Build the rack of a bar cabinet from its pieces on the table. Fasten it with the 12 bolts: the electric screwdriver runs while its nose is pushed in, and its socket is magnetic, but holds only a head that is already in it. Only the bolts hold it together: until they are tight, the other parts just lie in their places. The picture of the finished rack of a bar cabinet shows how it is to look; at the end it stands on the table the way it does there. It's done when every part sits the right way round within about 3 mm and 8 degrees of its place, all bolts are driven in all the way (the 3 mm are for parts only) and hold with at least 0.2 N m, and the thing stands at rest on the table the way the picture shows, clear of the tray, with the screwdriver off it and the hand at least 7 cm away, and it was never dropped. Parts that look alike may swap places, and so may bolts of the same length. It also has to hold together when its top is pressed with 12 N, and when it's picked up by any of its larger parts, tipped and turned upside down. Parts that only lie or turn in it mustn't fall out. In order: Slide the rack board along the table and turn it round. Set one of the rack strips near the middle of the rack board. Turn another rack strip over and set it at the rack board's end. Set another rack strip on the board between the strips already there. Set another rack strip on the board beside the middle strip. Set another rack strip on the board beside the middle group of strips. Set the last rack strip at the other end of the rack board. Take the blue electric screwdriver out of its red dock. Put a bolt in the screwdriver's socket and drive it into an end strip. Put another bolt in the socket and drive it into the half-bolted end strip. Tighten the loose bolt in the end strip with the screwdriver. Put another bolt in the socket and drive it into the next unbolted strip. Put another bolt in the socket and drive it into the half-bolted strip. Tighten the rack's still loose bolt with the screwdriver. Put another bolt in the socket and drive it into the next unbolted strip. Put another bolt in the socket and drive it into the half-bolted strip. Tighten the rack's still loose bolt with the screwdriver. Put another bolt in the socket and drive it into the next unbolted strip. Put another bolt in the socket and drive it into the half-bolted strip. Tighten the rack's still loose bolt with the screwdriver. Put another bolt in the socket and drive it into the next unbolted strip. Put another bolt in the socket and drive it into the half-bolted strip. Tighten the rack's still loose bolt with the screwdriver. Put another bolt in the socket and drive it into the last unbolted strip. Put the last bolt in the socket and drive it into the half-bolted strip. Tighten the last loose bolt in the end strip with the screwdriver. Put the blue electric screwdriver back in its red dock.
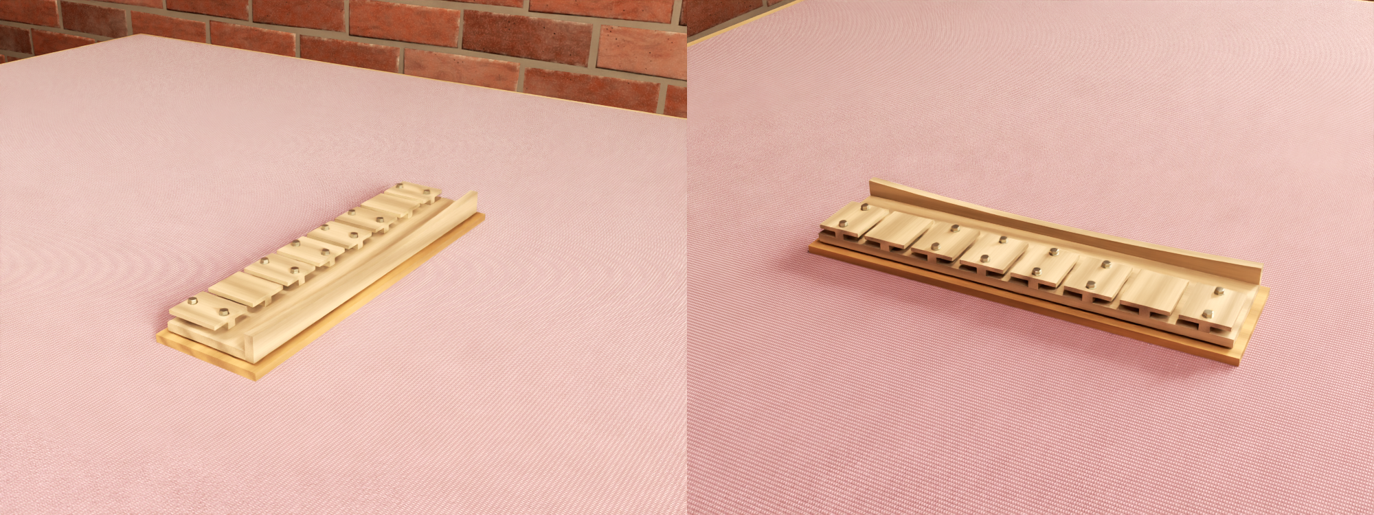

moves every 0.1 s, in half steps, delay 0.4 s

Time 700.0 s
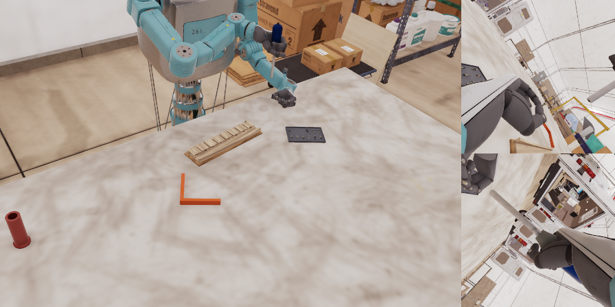C540 R560678610534505406594502534000t537564603i519534573m505533572e473683594 L561732615426476438436502576000t518460606i519448608m507456570e540731720

hold
Rm501511484
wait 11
Ri503513483
hold
hold
hold
hold
hold
hold
hold
hold
hold
hold
Rm500510484
hold
hold
hold
hold
hold
hold
hold
Rm499511484
hold
hold
hold
hold
R500500500500498500500
R504504497i502513482m500510484 Le513498505
R507508495502496501500 L500498500500504500500
R513514489502492501500 L501500498500508500500e524496502
R516520484502490501500m501511484 L501500498500510500500
R519528478502488501500 L500500500500512500500
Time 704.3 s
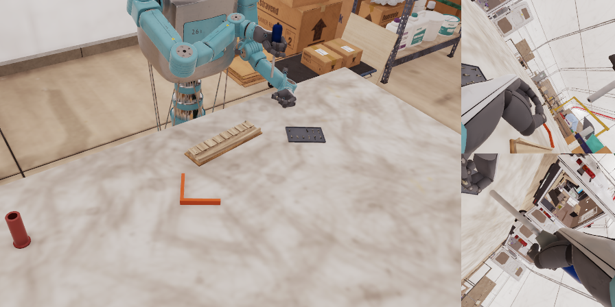C540 R560678610535505406594502535000t537564603i520534573m505533572e473683594 L561732615426476438436502576000t518460606i519448608m507456570e540731720

R521530479500486500500 L500500500500512500500
R520530481500486500500 L500500500500512500500
R517526486503488499500 L501500498500510500500
R513522489502492501500 L502500501500508500500
R508518493 L500500500
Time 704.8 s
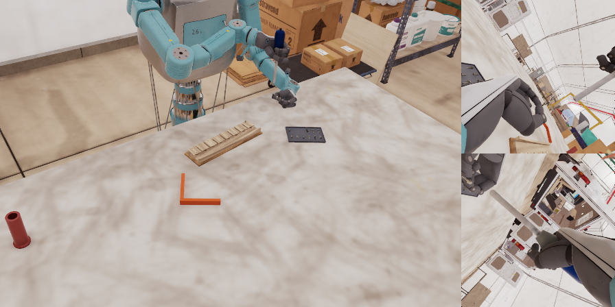C540 R564683607541505409591502541000t537564603i519534573m506533572e470684592 L561732615421475443441502581000t518460606i519448607m507456570e545730720

R504514497 L500500500501502498500
R502510501
R502508501
hold
R500502500i503513482
